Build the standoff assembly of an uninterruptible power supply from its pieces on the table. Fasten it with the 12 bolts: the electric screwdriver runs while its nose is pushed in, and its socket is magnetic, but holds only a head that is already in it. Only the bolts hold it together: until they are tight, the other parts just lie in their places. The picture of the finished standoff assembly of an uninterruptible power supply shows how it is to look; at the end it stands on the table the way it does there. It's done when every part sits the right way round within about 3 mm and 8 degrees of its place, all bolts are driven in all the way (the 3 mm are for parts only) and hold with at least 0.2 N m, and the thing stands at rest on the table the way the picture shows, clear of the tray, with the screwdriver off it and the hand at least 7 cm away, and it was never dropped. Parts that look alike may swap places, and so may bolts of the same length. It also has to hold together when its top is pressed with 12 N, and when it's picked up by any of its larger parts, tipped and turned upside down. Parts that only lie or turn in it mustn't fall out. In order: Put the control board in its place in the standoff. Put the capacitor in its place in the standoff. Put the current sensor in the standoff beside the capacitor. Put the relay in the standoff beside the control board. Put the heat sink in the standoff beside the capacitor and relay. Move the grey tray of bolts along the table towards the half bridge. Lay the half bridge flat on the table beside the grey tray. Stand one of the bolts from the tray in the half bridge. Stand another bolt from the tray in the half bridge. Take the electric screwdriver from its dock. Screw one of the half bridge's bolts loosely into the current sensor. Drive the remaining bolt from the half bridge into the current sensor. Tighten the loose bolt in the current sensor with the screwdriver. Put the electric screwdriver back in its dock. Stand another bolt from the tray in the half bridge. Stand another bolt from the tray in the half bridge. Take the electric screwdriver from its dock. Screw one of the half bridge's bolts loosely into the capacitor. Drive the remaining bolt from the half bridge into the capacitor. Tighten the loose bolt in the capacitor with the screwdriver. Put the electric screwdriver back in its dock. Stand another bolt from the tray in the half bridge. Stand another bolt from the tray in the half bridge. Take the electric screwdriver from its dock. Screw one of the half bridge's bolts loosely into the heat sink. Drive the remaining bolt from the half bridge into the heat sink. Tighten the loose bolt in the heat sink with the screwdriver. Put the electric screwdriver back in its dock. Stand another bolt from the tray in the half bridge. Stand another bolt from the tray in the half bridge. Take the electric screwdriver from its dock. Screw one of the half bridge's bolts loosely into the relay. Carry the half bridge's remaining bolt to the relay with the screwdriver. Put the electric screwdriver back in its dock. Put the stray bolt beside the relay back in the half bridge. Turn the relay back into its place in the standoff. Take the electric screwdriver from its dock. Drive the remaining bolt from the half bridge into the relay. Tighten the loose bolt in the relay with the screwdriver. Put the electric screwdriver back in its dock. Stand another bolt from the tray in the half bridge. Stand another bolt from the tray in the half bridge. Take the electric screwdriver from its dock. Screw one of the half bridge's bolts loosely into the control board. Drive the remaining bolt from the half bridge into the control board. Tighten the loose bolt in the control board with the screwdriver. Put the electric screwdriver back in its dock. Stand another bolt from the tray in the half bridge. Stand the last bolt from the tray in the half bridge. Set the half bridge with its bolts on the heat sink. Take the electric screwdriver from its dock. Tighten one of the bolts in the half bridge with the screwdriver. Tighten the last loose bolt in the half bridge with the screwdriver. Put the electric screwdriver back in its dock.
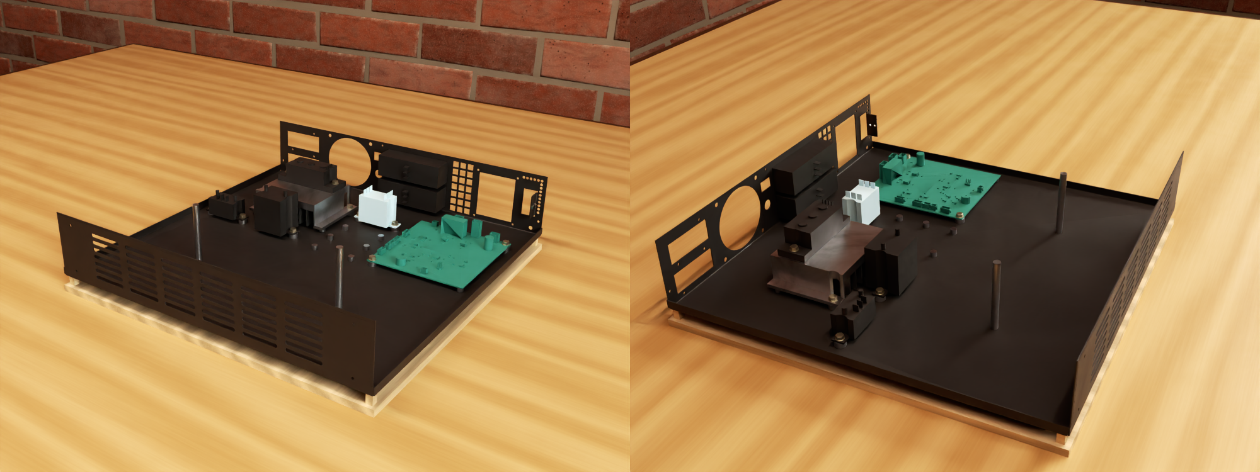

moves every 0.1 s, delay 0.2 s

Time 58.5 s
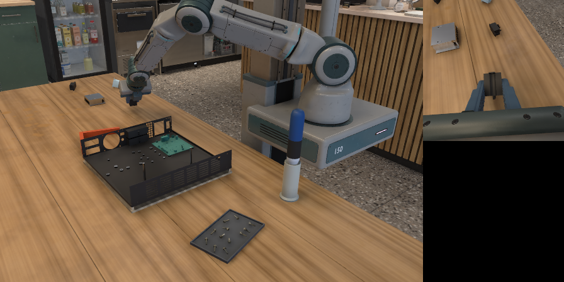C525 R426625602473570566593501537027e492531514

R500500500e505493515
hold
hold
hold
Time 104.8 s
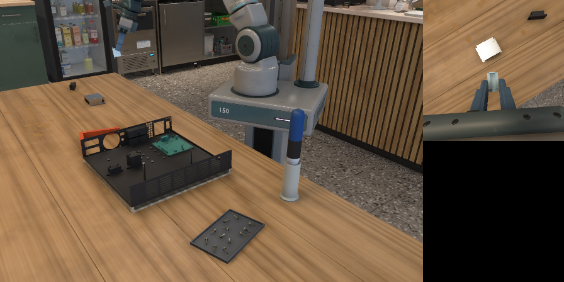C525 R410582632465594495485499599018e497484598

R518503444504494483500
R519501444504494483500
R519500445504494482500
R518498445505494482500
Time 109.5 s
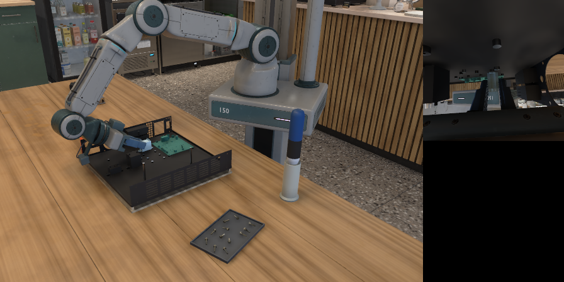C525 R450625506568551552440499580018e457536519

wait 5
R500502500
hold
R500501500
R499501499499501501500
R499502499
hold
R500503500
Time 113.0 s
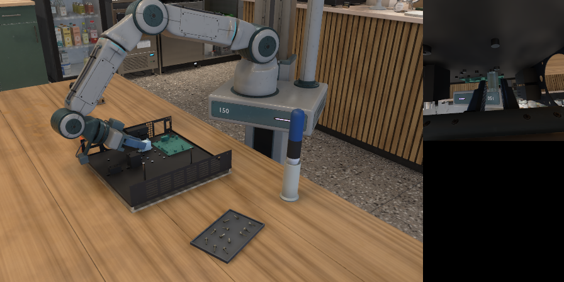C525 R449625506569551551440499580024e457536520

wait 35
R500498500
R500493500
R499486501500500501505
R497476504499500501500e502481509
R493468511498500502504
R488463522497501504500
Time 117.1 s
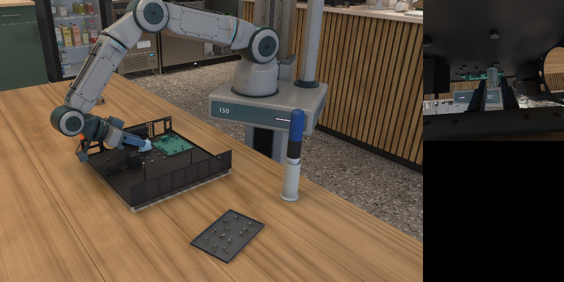C525 R449622506568552551440499580027e458534520

R484461531496501506507
R481460536495501507500
R480461537495500507506
R480463537495500507500
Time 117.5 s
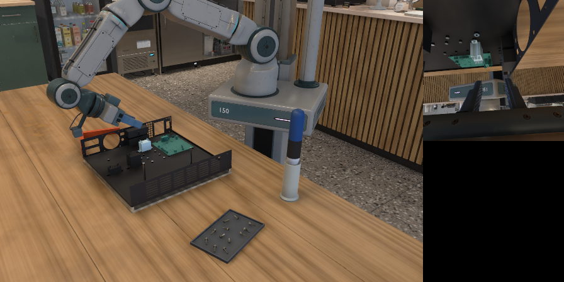C525 R445608514566558549441499581038e460520528

R479468537495500507505
R478474540494501508500
R476482543494501509504e509480532
R475491547494501509500
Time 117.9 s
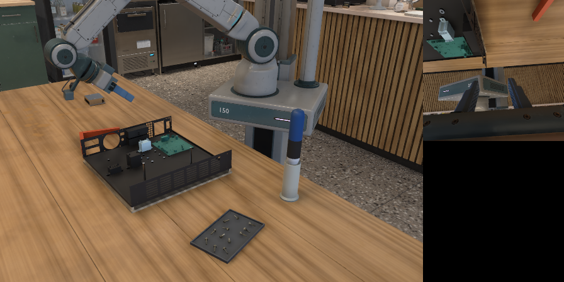C525 R438595527560566544441499581049e465505540

R473498548493501510503
R472501549493501510500
R471501550493500511504
R470501550493500510500
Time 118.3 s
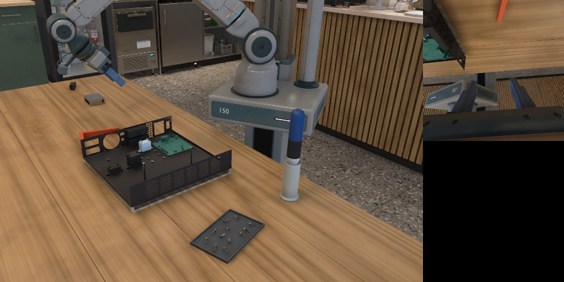C525 R426589548551578536443500582056e468499552

R470501549493501510504
R472502549494501511500
R473502550494501511503
R473501550493501511500
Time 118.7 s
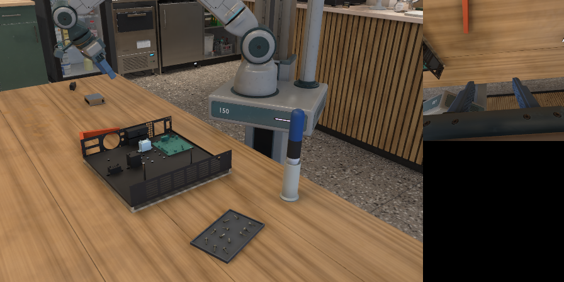C525 R414589568539588527444500583064e469497564

R472502550493501511505e498507533
R471506548494501510500
R472512546494500510505
R474521542494500509500
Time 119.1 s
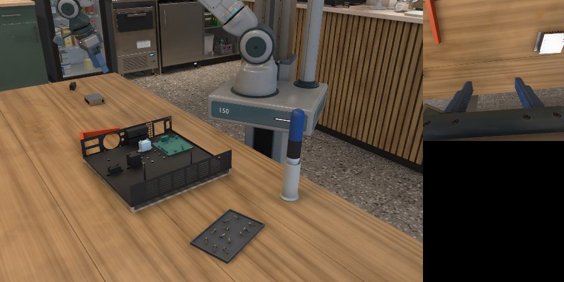C525 R403590589526595518445499583072e468499576

R477528539495501509507
R478535536495501509500
R478540534495501508506
R479543533496501508500
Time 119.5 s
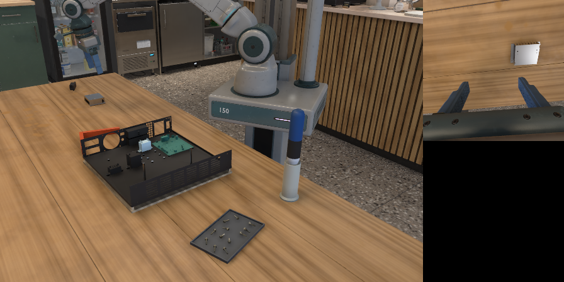C525 R392597606514599510446499584084e465507587

R480543531496500508505
R483540529496500507500
R487534524497501505500
R492526513498501503500
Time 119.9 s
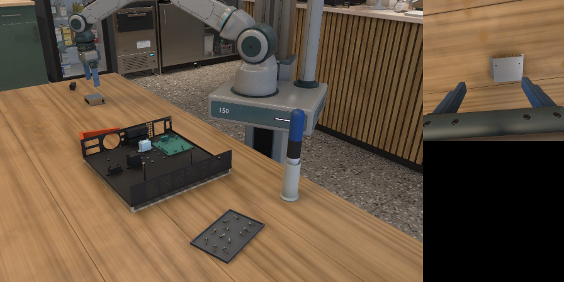C525 R384614620503600503447499585095e460521597

R497515503500500502500
R499506500
R500502499
hold
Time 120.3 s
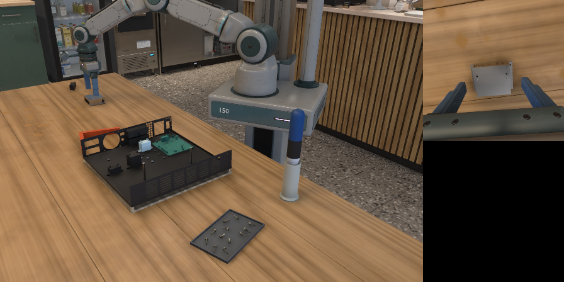C525 R380625627498600500447499585095e458531602

hold
R500499500
hold
hold
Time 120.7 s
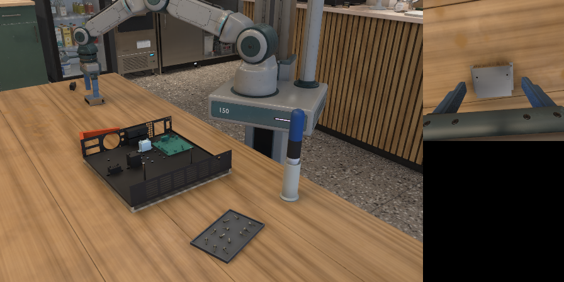C525 R380625627498600501447498585095e458531602

R500500500500500500503
R501502500
R502505500500500500492
R503510500500500499500
R503513501500500499496
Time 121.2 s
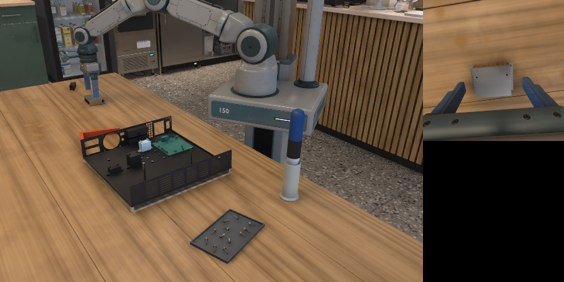C525 R380625627498600501447498585098e458531602

R502515501500500499500
R501514501500500499500
R501511500
R500506499
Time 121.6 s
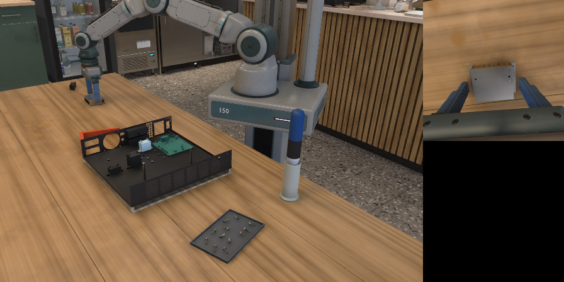C525 R381629627499600501447499585086e457534603

R501502499
hold
hold
hold
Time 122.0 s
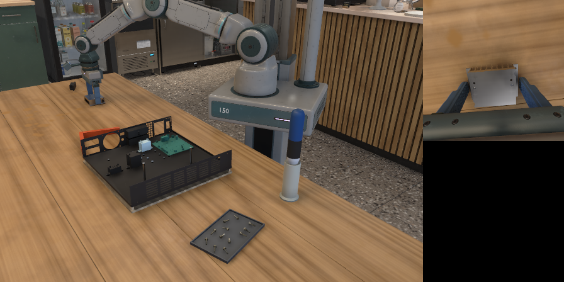C525 R381633627500600501447499585086e457536603

R500500500
R500500500500500500460
R500500500500500500460
R500500500500500500460
R500500500500500500490
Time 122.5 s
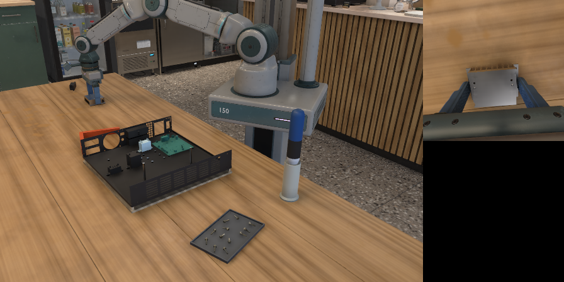C525 R381633627500600501447499585070e457536603

R500500500500500500490
R500500500500500500490
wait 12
R500499500
R500494499
R501487498
R504478490500503500500
R508472480500506500500e508469493
R513469467500510500500
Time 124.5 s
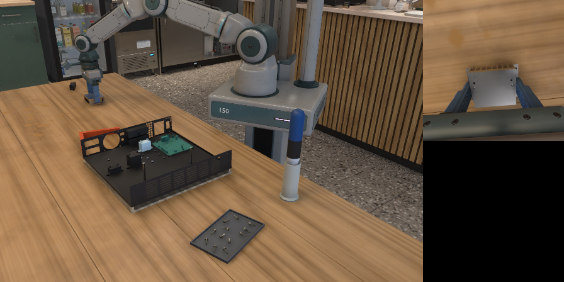C525 R381631627500600501447499585070e457534602

R518469460500513500500
R520470456500514500500
R520471455500514499500
R521474454499514499500
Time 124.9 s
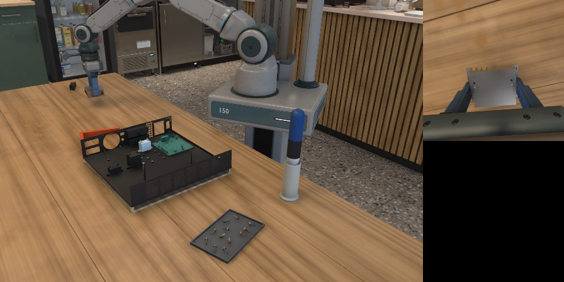C525 R385621617499600501456499590070e461519597

R522479452499515500500
R522486451500516500500
R521492450500516500500
R521497449500516499500
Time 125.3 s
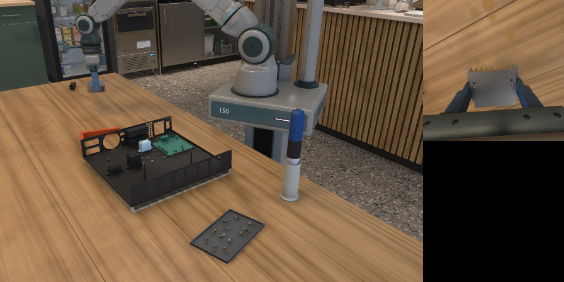C525 R395610596499600500478500598070e468503586

R523498449500517499500
R524498448500517500500
R524498447500517500500
R524499447500516500500e511487473
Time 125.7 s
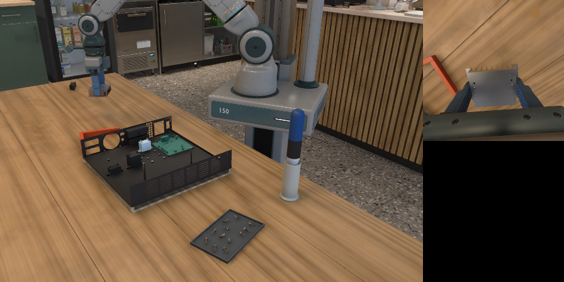C525 R404608576500600501501499600070e472494573

R522500447500516500500
R522500448499516500500
R522500447499517500500
R522498448500517500500
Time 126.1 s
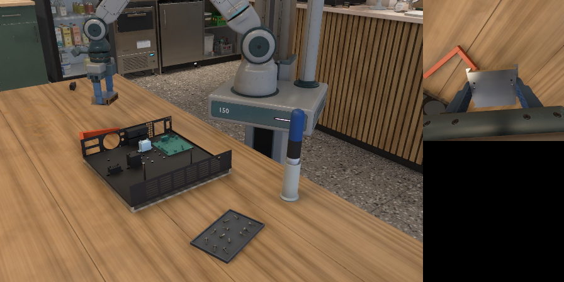C525 R414607554499600501525499597070e477489561

R522498448500517500500
R522501447500516500500
R521503447500516500500
R522506446500516500500
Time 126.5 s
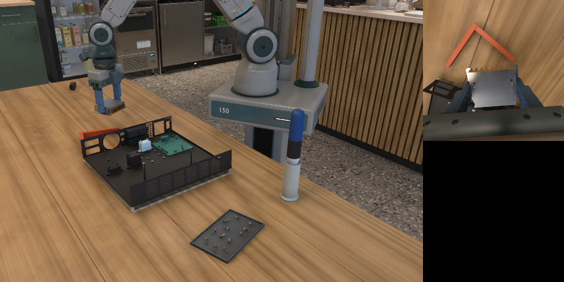C525 R423607533500600500547500588070e482486548

R523507447500517500500
R523509449500517500500
R522511452500516500500
R518514460500513500500
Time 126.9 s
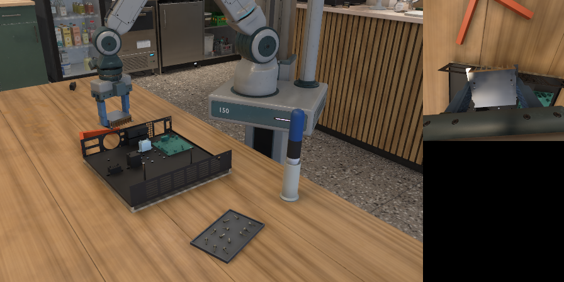C525 R432609511500600500566500575070e486487535

R512515471500509500500
R505514485
R501511495499502500500
R500506500
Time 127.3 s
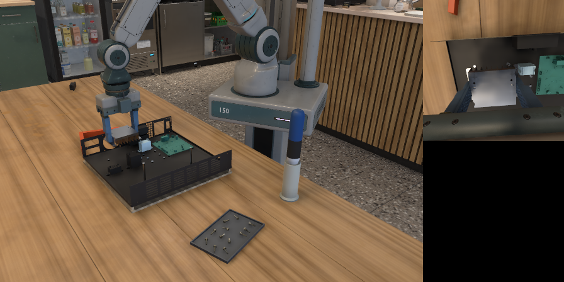C525 R440615494500600501579500561070e489490523

hold
hold
hold
R500500500
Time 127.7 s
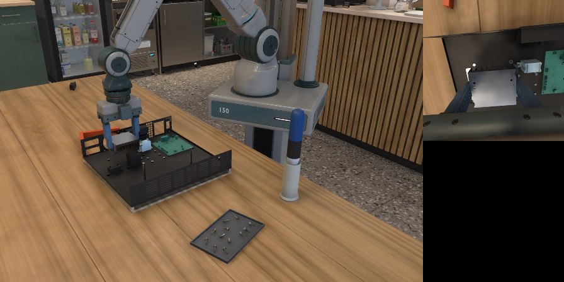C525 R440618493500600500580500559070e487492522

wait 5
R500501500
R500502500
R500504500
R500508500
R500512500
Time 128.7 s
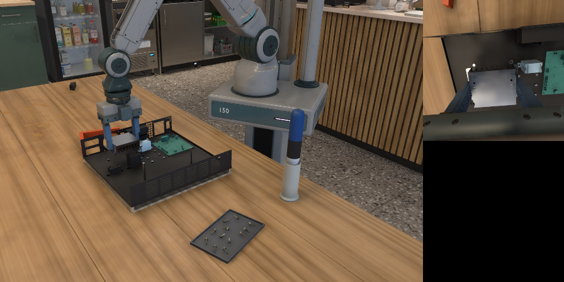C525 R440619493500600500580500560070e487492521

R500514500
R500514500e492508499
R500511500
R500507500
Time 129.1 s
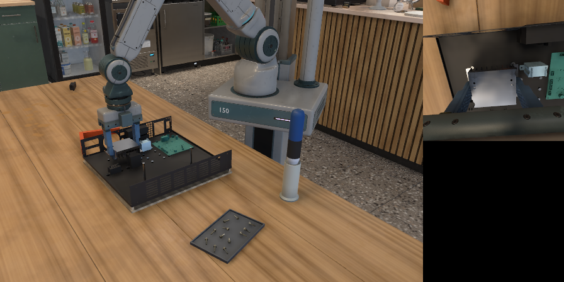C525 R440624493500600500580500560070e485495520

R500503499
hold
hold
hold
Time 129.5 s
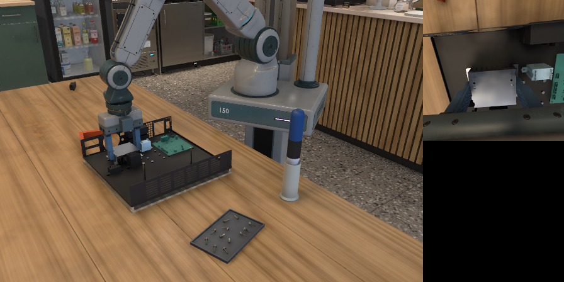C525 R440627492500600500580500560070e483497520

hold
R500500500
R501502500
R501504501
R501504501
R500503501
R500502500
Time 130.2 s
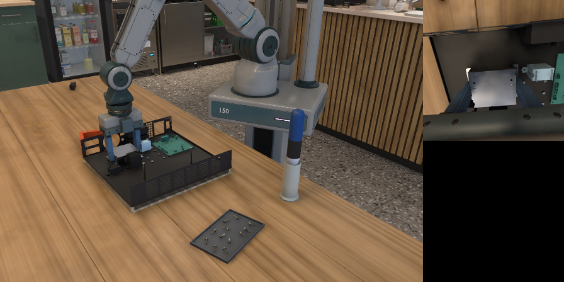C525 R440627492500600500580500560070e483497519

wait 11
R499500500
hold
hold
R499500500500500501514
R500500500500500501506
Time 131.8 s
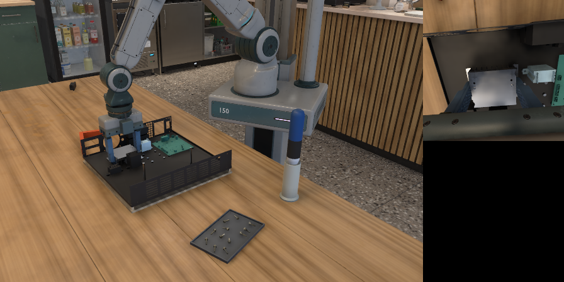C525 R440628493500600500580500560070e482498519

hold
hold
hold
hold
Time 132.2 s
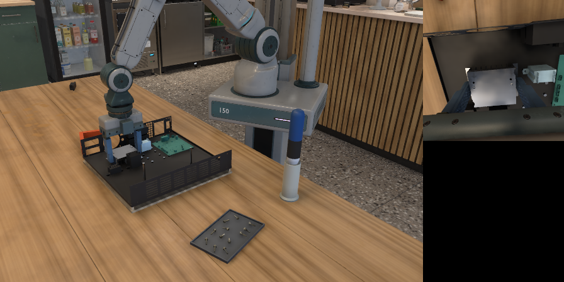C525 R440628493499600500580501560076e482498519

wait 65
R500499500
R500496500
R500491500
R500484500
R499477500
